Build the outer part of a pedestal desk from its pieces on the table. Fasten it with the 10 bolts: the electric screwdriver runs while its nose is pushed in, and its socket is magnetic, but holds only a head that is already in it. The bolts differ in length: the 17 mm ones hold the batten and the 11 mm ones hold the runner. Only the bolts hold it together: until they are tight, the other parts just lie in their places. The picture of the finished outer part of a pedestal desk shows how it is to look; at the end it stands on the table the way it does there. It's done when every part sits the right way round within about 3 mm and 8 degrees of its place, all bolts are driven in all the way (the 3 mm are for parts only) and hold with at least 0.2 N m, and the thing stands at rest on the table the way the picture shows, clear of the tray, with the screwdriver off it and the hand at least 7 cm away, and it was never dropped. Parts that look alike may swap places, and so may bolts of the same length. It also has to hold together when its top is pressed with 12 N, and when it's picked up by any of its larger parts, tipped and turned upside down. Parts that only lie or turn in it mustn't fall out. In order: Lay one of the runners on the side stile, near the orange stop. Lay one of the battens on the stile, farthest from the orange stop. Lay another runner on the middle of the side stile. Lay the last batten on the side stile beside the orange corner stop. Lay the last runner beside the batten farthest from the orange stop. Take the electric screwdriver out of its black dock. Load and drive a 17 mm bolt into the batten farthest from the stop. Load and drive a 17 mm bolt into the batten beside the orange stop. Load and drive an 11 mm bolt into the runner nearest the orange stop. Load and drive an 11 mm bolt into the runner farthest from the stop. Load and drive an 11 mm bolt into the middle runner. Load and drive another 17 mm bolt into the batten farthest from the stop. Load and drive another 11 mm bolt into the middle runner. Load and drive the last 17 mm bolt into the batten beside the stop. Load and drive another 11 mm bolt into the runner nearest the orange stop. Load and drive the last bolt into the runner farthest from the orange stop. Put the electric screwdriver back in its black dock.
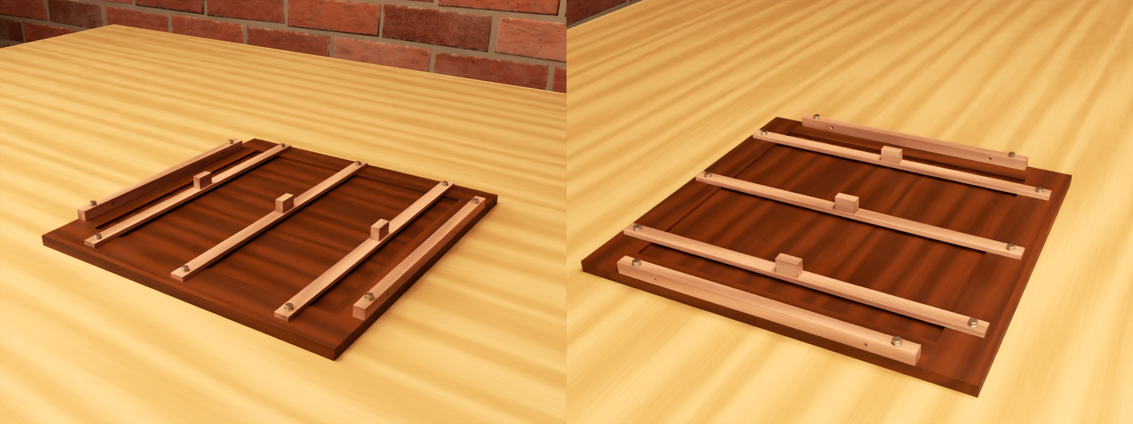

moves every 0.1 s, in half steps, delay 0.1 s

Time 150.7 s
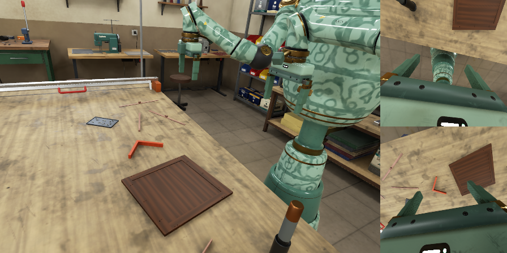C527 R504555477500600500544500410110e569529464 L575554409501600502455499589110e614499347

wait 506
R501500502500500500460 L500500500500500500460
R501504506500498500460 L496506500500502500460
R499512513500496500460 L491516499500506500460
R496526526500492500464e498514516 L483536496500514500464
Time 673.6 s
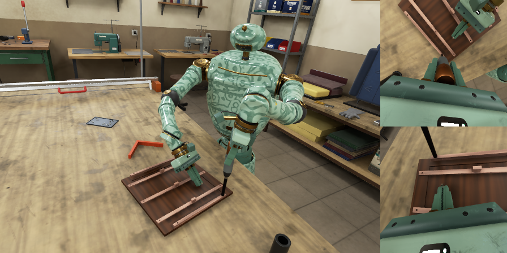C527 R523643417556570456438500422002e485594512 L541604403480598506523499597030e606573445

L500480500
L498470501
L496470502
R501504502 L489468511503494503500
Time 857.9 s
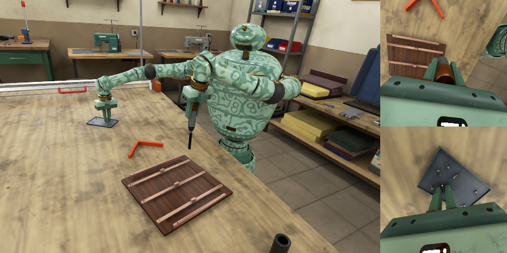C527 R396646543500600500421500439010e449581590 L511589456489598517580498559030e586559456

R503498501 L483490507504478509500
L472484512508462514500
R501492502 L464480513512452517500
R501484502 L462478512515448520500
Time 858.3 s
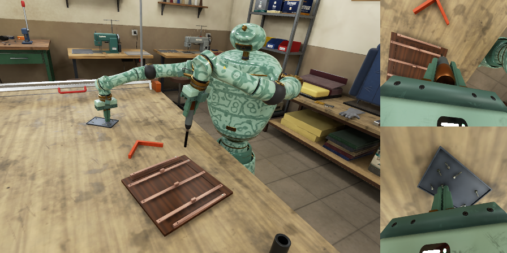C527 R396646543500600500421500439002e449581590 L507588458480596518569501572030e587559455

R509474490497498497500 L459478511518446523500
R525464472494494492500 L459478511523446523500
R541462454493492488500 L458478514525448522500
R558466443488488483500 L459480515528448521500
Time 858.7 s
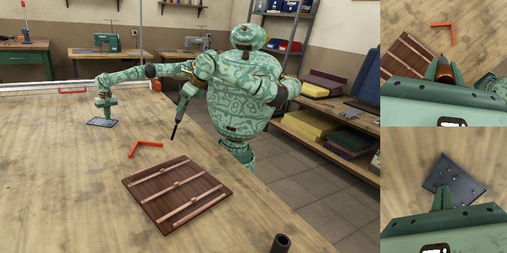C527 R398641540503600498422501437002e449579590 L497584460459589518535497594030e589561453

R569474438485488480500 L461482515530452520500
R573480436485488480500 L464482513528456521500
R576484433485486480500 L466488512525464518500
R576484429483486481500 L471498513519476514500
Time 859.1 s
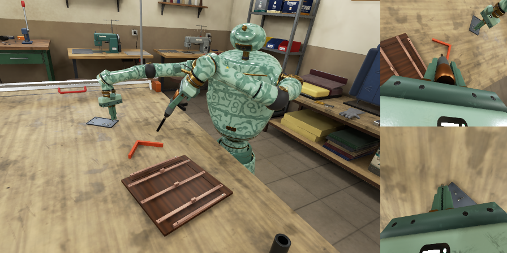C527 R412635527516598490428504430002e449579589 L488580462440578517501479598030e590564452

R573482427483488481500 L476504510512486508500
R573480426483488481500e497506473 L486506508
R571480426481488482500 L495504504
R570480425481488482500
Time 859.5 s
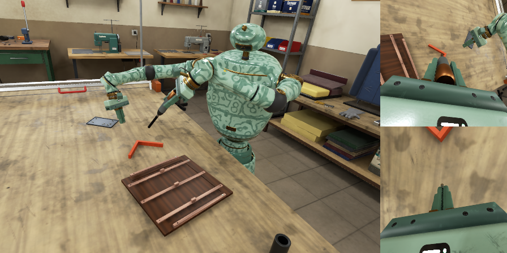C527 R428631511530593481436505423002e448581584 L483581464433572517491470595030e588566453

R569480427481488482500 L501498502
R567478428480490483500
R566478431480490484500
R568478434480490484500
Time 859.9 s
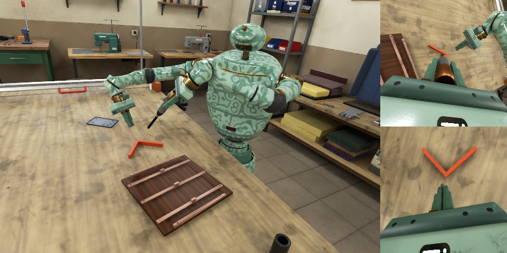C527 R443627495544585471444501417002e448584576 L483582464433572517491470595030e588567453

R567480439481490486500
R559486445484492487500
R548490454486494488500
R536492463488496492500
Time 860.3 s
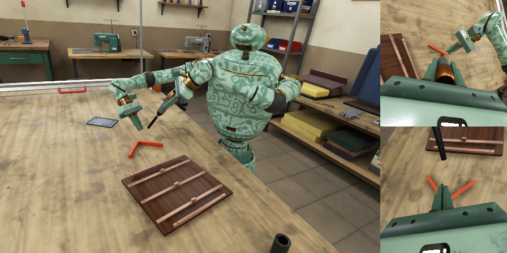C527 R457623481555575464450496413002e449588569 L483582465433572517491470595030e588567453

R526492474491496495500
R517494484494498496500
R510494493497500497500
hold
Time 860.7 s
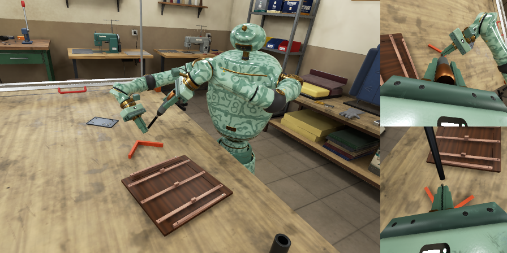C527 R463622475560570461452493413002e450591565 L483582465433572517491470595030e588567453

hold
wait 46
L503498501
L502502504
L502508504
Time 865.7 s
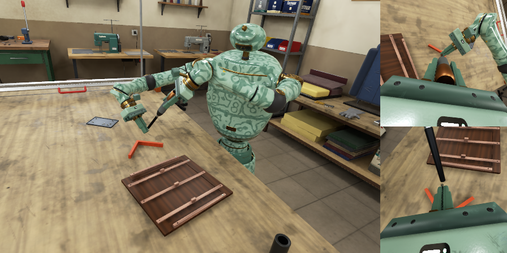C527 R463622475560569461452492413002e450591565 L483582465433572517491470595030e588567453

L504510505
L506508504
L504504505
L500504504
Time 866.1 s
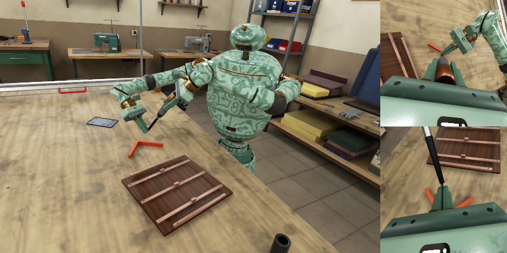C527 R463622475560569461452492413002e450591565 L483584465433572516491470595030e589568453

L497504497
L496502495
L500500504
L503500512
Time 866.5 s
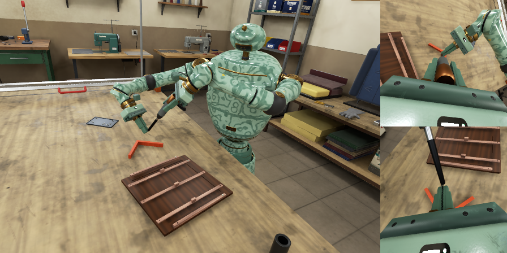C527 R463622475560570461452492413002e450591565 L483585465433572517491470595030e589569453

L500498504
L497498497
L500498500
L503498507
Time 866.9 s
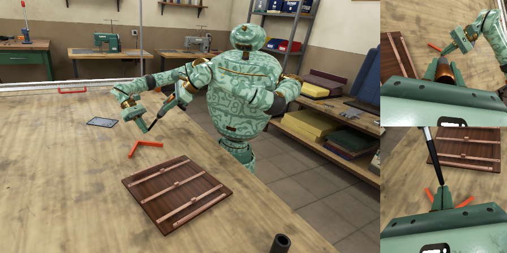C527 R463622475560570461452492413002e450591565 L482585465433572517491469595030e588569453

L501496502
L496496495
L498498501
L502498510
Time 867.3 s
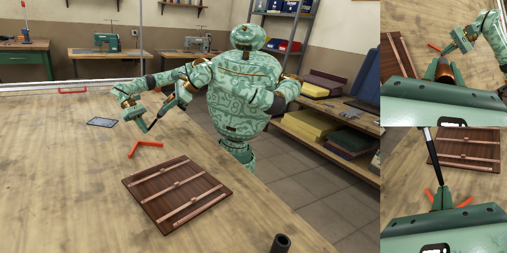C527 R463622475560570461452492413002e450591565 L482585465433573518491469595030e588569453

L498498505
L495498498497506503500
L496500502486526508500
L501500508473544514500
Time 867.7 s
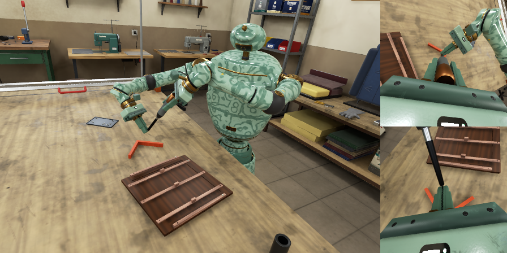C527 R463622475560570461452492413002e450591565 L482585466434573517493471595030e588569454

L501498508464558517500
L501498506460568519500
L501500506460570519500
L503498507460570517500
